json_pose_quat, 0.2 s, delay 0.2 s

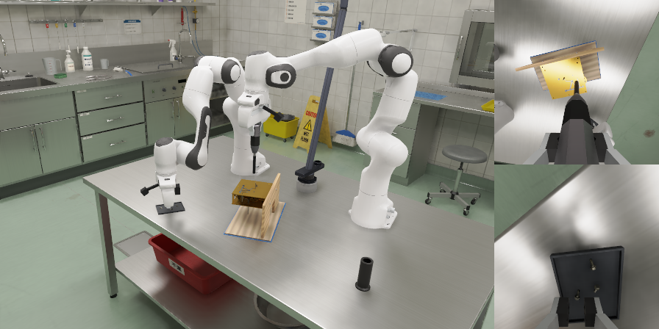R 610 -287 36, -1 0 -100, -56 -83 0, 15. L 431 30 398, 0 1 -100, 97 26 0, 33. Camera 1508 967 858, -68 -62 -39, -68 73 3
{"right": {"position": [0.610, -0.287, 0.036], "rotation": [0.001, 0.957, -0.291, -0.004], "gripper": 0.015}, "left": {"position": [0.431, 0.030, 0.398], "rotation": [0.002, -0.610, -0.793, -0.002], "gripper": 0.033}}

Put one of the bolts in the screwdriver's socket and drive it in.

{"right": {"position": [0.610, -0.288, 0.035], "rotation": [0.001, 0.958, -0.287, -0.004], "gripper": 0.010}, "left": {"position": [0.431, 0.030, 0.400], "rotation": [0.002, -0.609, -0.793, -0.001], "gripper": 0.000}}
